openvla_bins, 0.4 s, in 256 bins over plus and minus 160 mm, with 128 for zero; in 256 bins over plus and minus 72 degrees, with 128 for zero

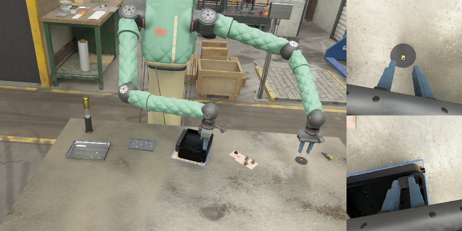R 171 161 1598, -5 86 51, -29 48 -83, 18. L 719 194 1651, -7 85 52, -100 -8 0, 34. Base. Camera 1041, 5 -86 -51

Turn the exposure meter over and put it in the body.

128 128 128 128 128 128 0 130 129 129 127 128 127 78 128 128 128
